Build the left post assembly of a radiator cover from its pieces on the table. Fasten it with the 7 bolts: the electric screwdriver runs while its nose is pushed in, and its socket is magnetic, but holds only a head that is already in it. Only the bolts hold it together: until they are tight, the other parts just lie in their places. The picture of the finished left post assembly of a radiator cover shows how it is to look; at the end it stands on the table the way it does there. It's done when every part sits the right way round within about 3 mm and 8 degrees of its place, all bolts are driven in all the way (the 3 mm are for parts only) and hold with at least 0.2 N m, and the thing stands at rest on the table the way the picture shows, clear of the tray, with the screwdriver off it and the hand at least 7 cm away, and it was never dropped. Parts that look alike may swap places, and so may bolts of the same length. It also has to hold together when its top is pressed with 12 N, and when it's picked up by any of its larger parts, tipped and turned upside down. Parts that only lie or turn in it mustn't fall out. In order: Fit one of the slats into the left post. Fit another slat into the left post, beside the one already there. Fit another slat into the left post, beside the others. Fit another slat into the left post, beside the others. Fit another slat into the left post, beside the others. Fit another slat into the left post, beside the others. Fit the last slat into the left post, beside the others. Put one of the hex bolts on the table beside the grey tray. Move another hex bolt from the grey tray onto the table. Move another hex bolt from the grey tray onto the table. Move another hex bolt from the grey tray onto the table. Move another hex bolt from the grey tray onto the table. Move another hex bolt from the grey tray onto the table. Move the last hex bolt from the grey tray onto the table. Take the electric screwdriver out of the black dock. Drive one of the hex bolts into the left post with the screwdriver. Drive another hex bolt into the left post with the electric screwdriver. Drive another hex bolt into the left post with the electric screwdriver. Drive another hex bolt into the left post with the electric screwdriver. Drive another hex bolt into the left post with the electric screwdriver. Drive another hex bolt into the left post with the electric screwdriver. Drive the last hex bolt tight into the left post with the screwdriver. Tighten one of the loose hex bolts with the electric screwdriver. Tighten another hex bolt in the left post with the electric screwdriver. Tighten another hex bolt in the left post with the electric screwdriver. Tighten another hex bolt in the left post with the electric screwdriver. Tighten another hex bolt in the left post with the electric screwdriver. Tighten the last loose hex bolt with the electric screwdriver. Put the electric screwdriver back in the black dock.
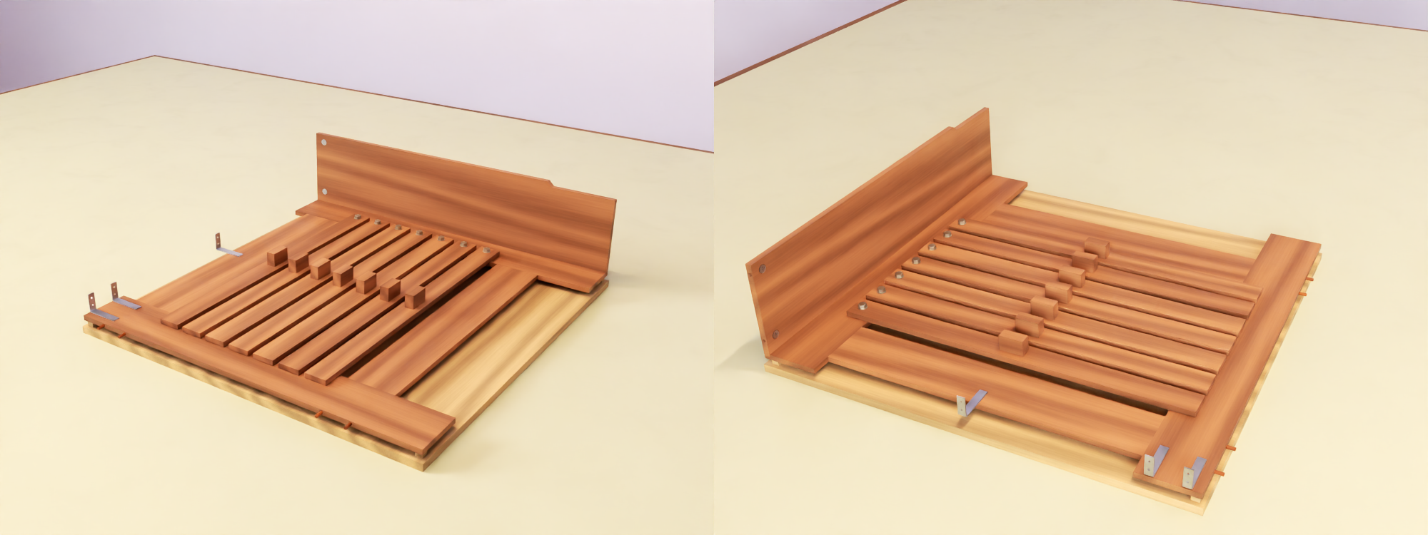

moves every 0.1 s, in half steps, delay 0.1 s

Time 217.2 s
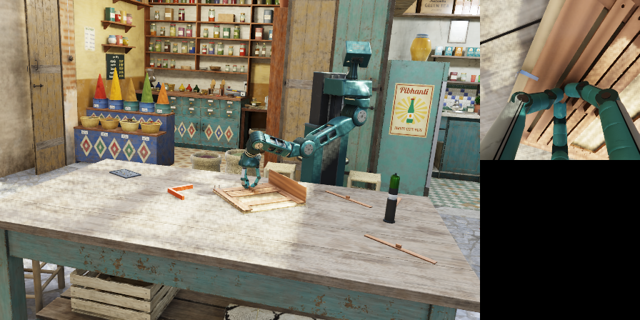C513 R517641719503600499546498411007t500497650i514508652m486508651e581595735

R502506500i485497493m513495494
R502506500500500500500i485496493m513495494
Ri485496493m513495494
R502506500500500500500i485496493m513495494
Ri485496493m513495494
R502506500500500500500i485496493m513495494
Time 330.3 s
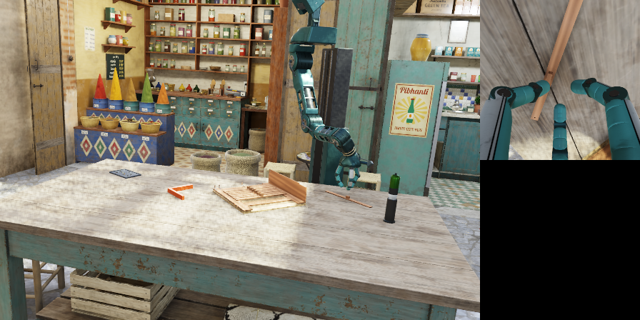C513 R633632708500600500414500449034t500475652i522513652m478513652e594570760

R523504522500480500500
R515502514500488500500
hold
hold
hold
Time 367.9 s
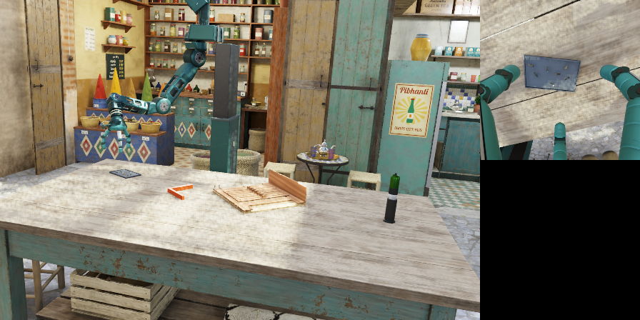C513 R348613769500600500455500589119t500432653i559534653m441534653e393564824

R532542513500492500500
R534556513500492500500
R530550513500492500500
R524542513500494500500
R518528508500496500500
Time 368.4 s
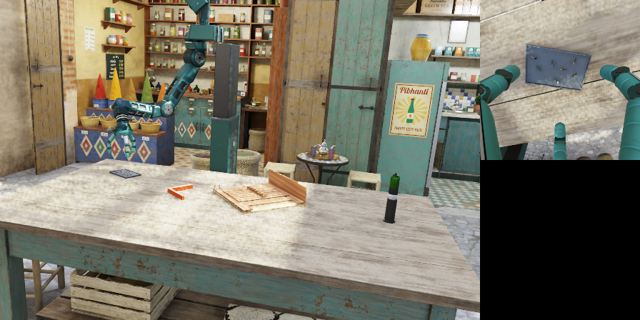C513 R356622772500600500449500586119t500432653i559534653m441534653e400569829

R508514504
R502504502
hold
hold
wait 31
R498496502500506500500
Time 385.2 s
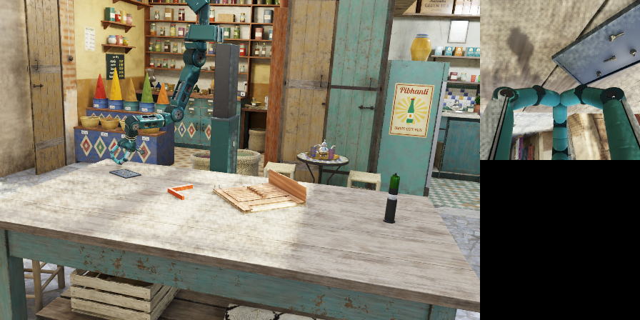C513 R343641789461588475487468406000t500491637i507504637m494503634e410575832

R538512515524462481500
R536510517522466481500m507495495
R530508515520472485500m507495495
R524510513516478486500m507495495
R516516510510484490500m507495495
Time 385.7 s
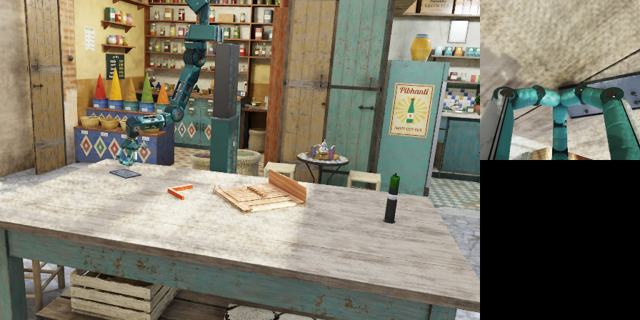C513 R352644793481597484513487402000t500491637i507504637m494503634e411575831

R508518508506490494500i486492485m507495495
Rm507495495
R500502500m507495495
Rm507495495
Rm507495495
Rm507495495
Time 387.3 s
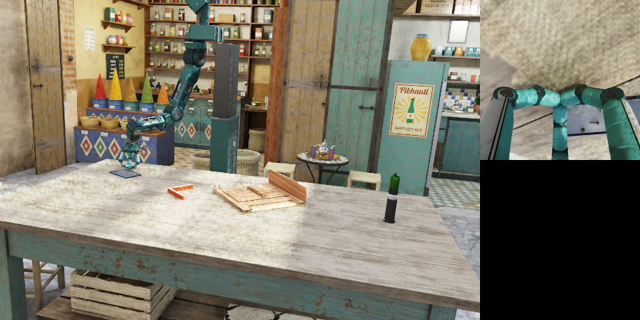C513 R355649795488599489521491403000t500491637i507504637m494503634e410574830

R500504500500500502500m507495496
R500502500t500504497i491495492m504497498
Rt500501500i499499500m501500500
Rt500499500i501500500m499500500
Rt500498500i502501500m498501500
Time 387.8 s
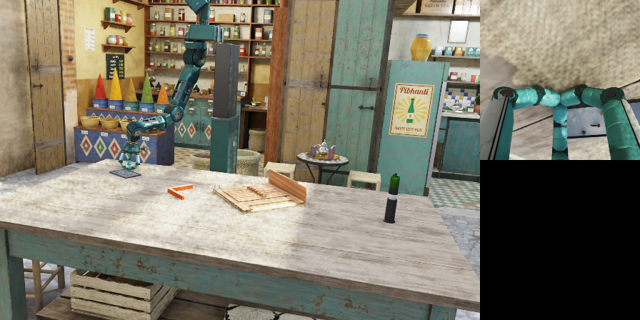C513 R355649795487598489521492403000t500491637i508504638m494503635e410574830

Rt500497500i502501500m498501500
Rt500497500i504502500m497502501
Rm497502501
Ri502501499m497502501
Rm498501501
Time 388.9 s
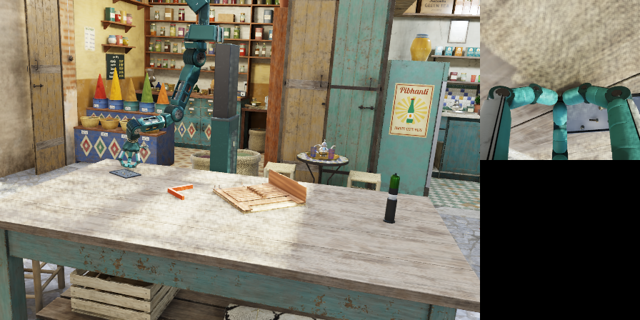C513 R355646795487598489521492403009t500487637i511507636m490506636e411574831

R500462498
R502480500
hold
hold
hold
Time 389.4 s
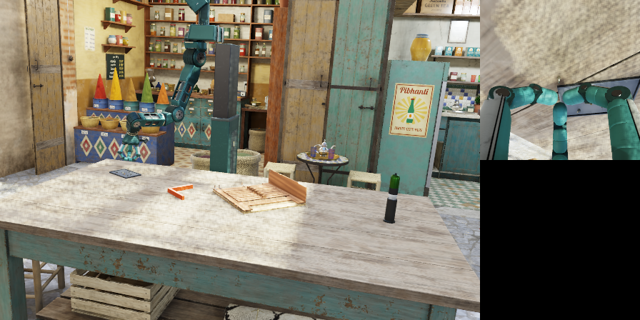C513 R355638794487598489521492403009t500487637i511507636m490506636e411575831

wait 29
R500498498
R504490490500492498500
R509484478502480498500
R515490462504468498500
R521498449506458496500
R526498435506450496500
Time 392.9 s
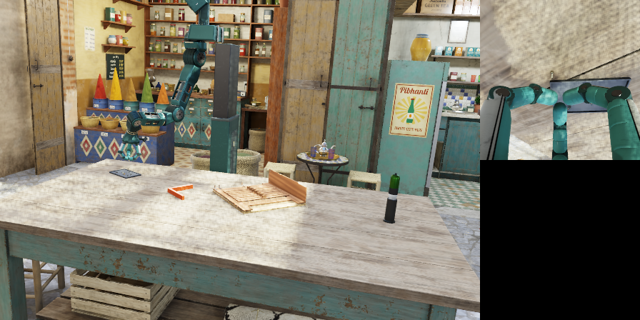C513 R356636790489599488534493406009t500487637i511507636m490506636e412574829

R526494427504446496500
R524494431504448496500
R523494441504452498500
R521498453504458498500
R517506464504468498500
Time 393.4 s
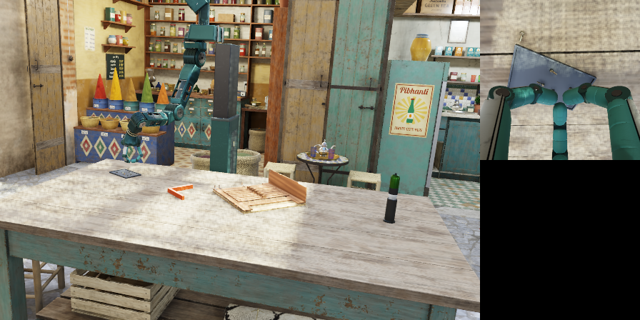C513 R364635771498600491575496434009t500487637i511507636m490506636e413571820

R511516476502478500500
R506522488500488500500
R504516496
hold
hold
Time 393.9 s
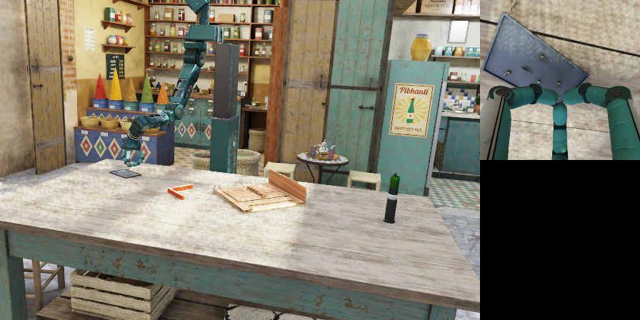C513 R366638766500600493584496446009t500487637i511507636m490506636e413570818

hold
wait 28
R500502500
R498510500
R498520500
R498526502
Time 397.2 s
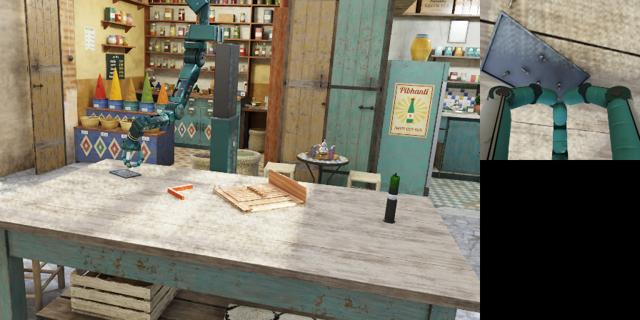C513 R366640766500600493584496445009t500487637i511507636m490506636e413570817

R498528500500502500500
R498528498
R500526498500502502500
R500524500
R500518502
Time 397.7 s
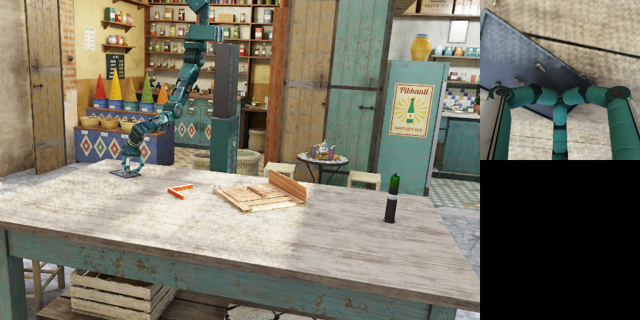C513 R366647766499600493583497444009t500487637i511507636m490506636e412568815

R500512502
R500508502500502500500
Rm499501501
Rm498501502
Rt500501500i499499500
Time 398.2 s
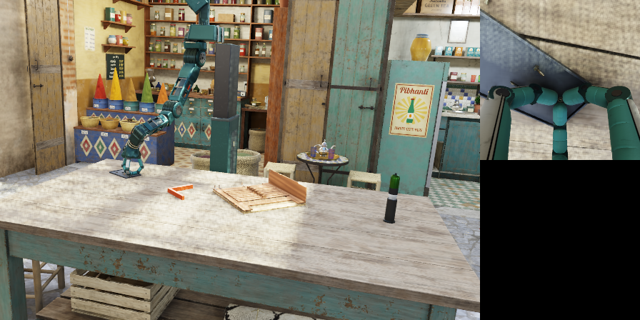C513 R366649766499600493582497443008t500487637i511507636m490506634e411567814

Rt500505500i496498500m502499502
Rt500505500
Rt500505500i496497500m502499502
Rt500500499i500500499m502499502
Ri500500499m503498502
hold
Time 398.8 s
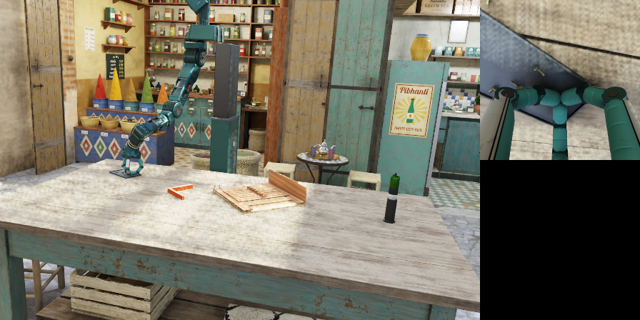C513 R366649766499600493582497443002t500490637i509505637m494504635e411567814

Rt500501499i499499499m499501501
Rt500504498i495497497m502499499
R502504504
R502500504t500504498m502499499
R502496502i495497496m503498498
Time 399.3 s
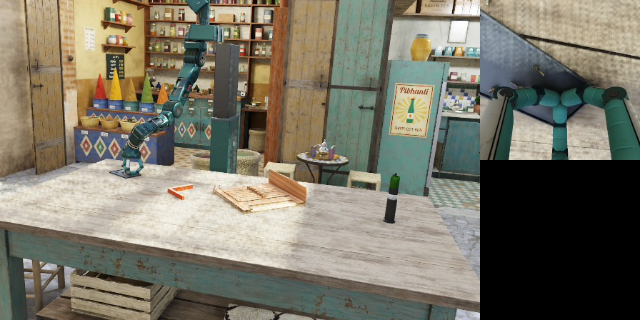C513 R366649767499600493582497443001t500491636i509505636m494503635e411567814

R500492500t500505497i494497496
R500484500i494496495m505497497
R500480500t500506496m505497496
R500482500i492496494m506497496
R502488500t500506495i492495493
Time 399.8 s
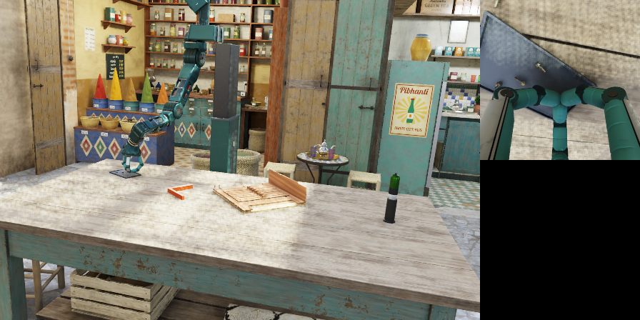C513 R366645767499600493582497443000t500492637i508505636m494503634e412568816

R502494500t500507495i491495493m507496495
Rt500507494i490494492
Rt500508494m508495494
Ri489494491
Rt500509493i488493490m509495493
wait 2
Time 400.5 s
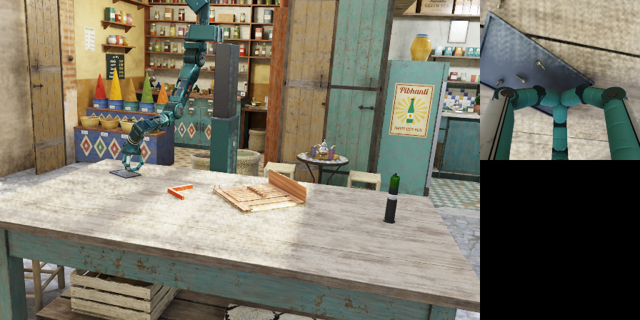C513 R366644767499600493582497443000t500492637i508505637m494503634e412569816

hold
R498496506500504500500
R496490516498510500500
R491492528496520500500
R489498542494532502500
R485502556494540502500
R482500566494544502500
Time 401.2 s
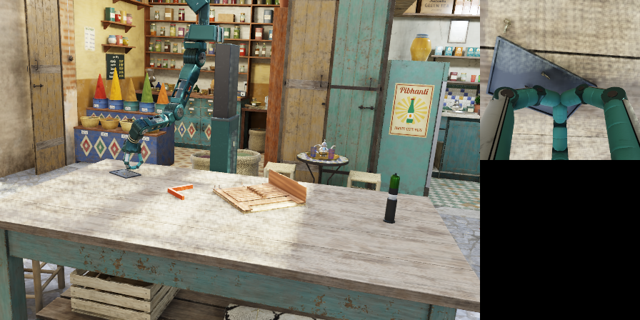C513 R364643772497600491573495432000t500492637i508505637m494503634e413571820

R482498566494542502500m509495494
R487500560494538504500
R489504550496534504500
R491508538496528502500
R493514524498518502500
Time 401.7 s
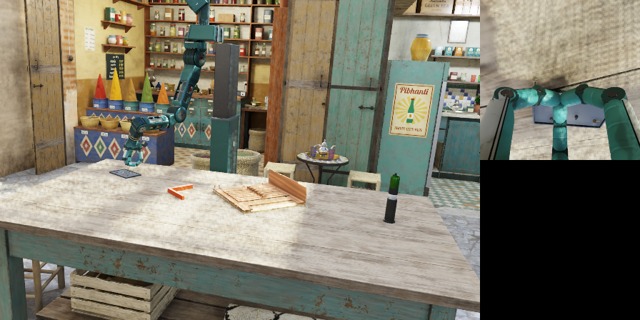C513 R360644789490599487542492409000t500492637i508505637m494503634e414576832

R498522514500510500500
R500518506i488493489
hold
hold
hold
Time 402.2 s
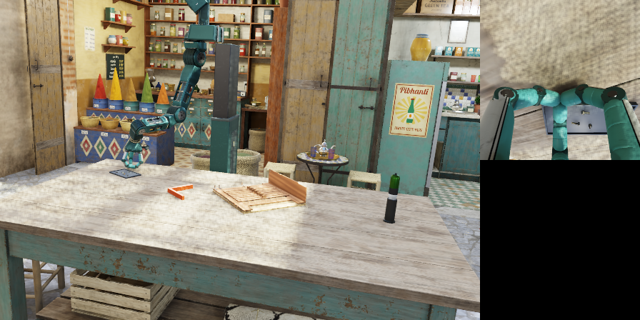C513 R359647792489599487535491407000t500492637i508505637m494503634e414576832

hold
hold
hold
Rt500509492
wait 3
R502504498
R502510496
R502510496m508496495
R500508500m508496495
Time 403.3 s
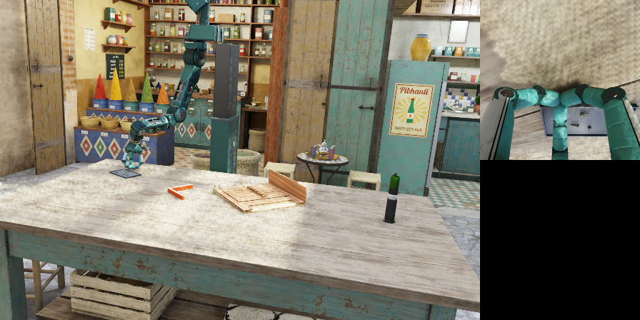C513 R360649791489599487535491407000t500492637i508505637m494503634e414576831

R500506500m508496495
R500504500t500508494i489494491m507496496
R500502500t500503497i495497496m503498498
Rt500499500i501500500m499500500
hold
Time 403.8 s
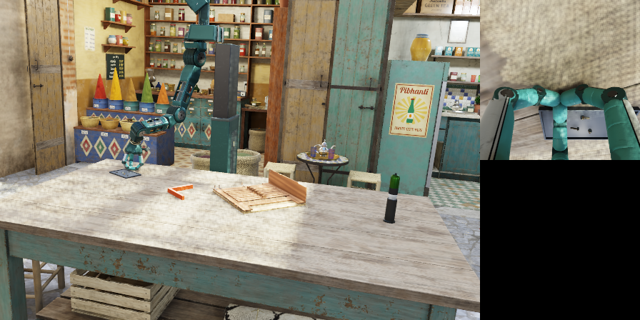C513 R360650791489598487535491407000t500491637i508505637m494503634e414576831

Rt500498500i502501500m498501500
Rt500497500i503502500m497502500
Rt500496500i502501500m497502501
Rm497502502
Rt500499500
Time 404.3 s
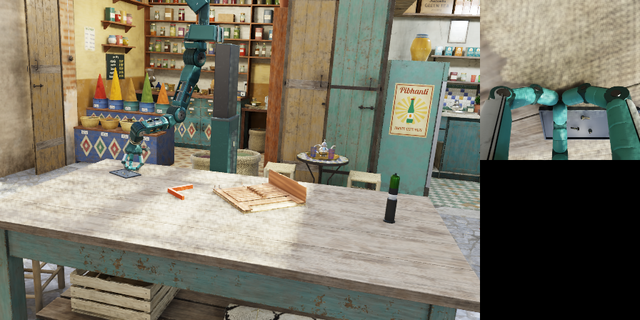C513 R360650791489599487535491407007t500488637i511506637m491505635e414576831

R500498500m498501501
R500496500
R498490502
R498482502
R500464502
R500446502
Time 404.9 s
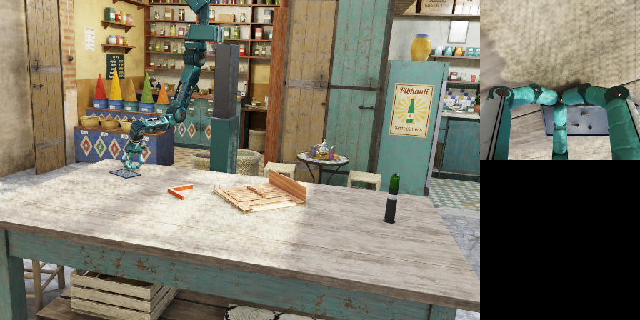C513 R359646791489598487535491407009t500487637i511506637m489506636e414576832

R500450502
R498470502
R498486500
hold
hold
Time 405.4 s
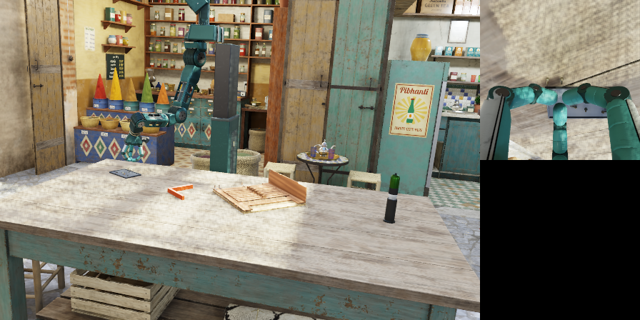C513 R359637792489598487535491407009t500487637i511506637m489506636e415576833

hold
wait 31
R500498500
R502484502
R504468502502498500500t500498500i502501500m498501500
R504468498508486498500t500492500i507504500m493504500
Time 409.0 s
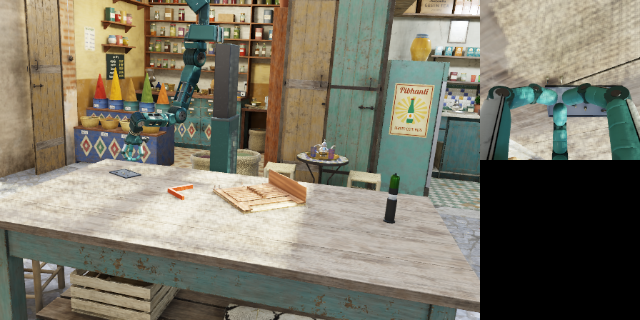C513 R359635792489599487536491407009t500487637i511506637m489506636e415576833

R502478494516472494500t500487501i511507500m489506500
R500490494522462493500t500484500i514508500m486508500
R502502492524456491500t500485504i516509506m484509507
R502504492524454491500t500485511i515509513m485509513
R504504492524456493500t500487513i509505511m491505511
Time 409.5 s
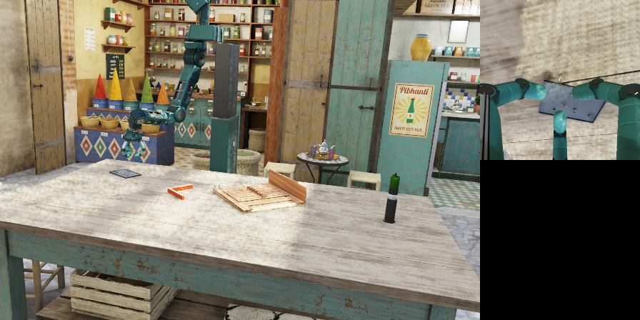C513 R360631791496600500559502419043t500469638i526515638m474515638e414575829

R504502492524460493500i507504508m493504508
R506500494522464493500
R504502496516470494500i502501502m498501502
R502506498512476496500
R500514498508484498500
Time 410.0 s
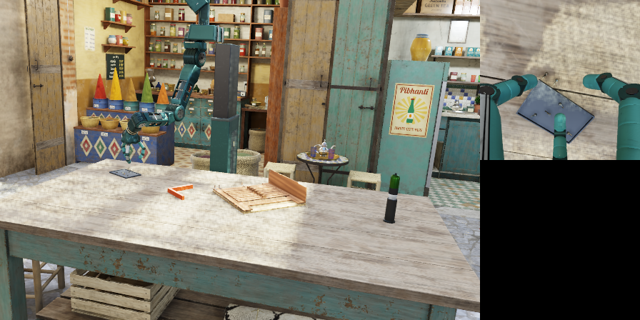C513 R361632790500598520584511447070t500457651i538522651m462522651e413572824

R500520498504492498500
R502516498
hold
hold
hold
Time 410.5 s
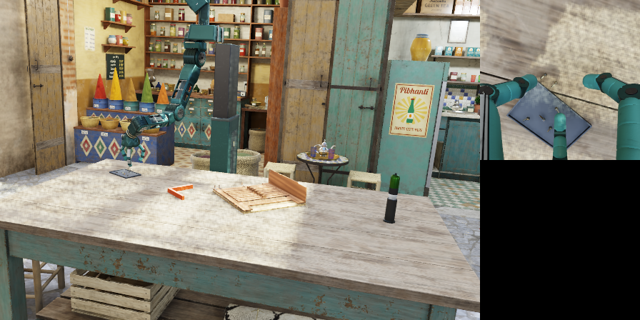C513 R361635789500597524588512454070t500457651i538522651m462522651e413572822

hold
hold
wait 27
R500508500
R500520502
R500526502
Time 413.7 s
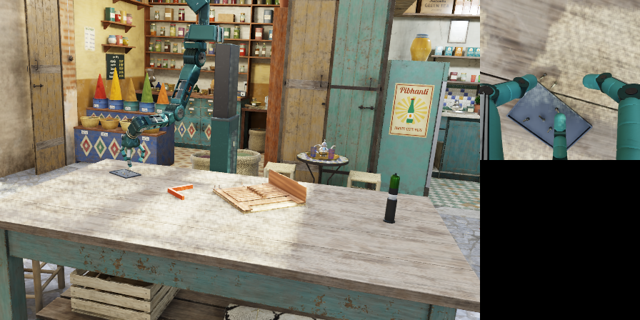C513 R362637789500597524588512454070t500457651i538522651m462522651e413572822

R500524502
R500518500
R500512498
R500506498502500502500
hold
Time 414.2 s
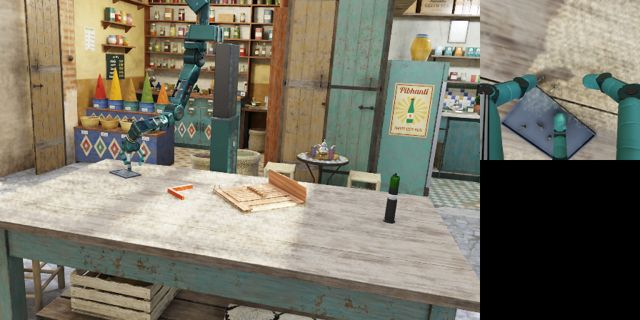C513 R361642789500597524588512454070t500457651i538522651m462522651e412571821

R498500498500500500500
R496502496
R494504496
R494504496
R496504496
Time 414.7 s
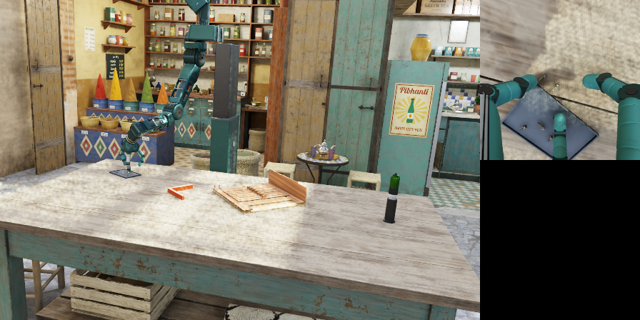C513 R360642789499597524588512454070t500457651i538522651m462522651e411570819

R496504494
R496502494
R496502494
R496502496
R494500496
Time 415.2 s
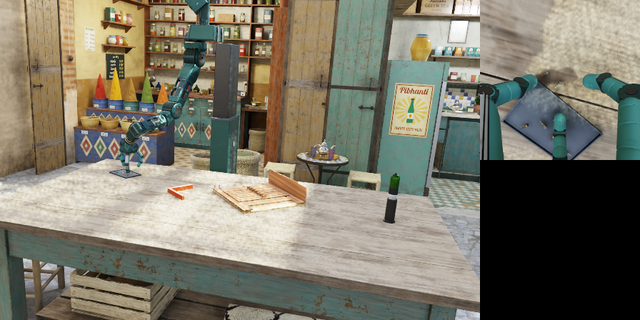C513 R360643787499597524588512454070t500457651i538522651m463521651e410569818

R492500496
R494502494
R494502492
R494500492m498501501
R494496494
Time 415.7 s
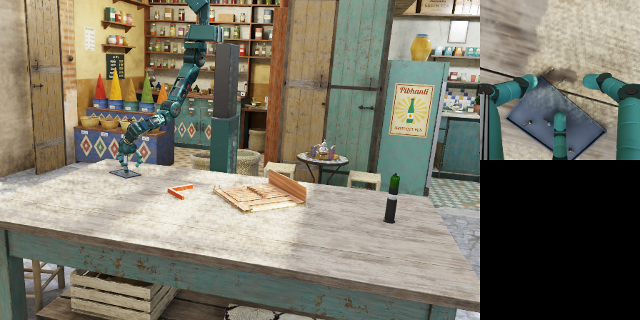C513 R358643785499597524588512454069t500457651i538522651m464521651e408566815

R496490496
R498478498
R500468500
R502462498
R502462498m500500499
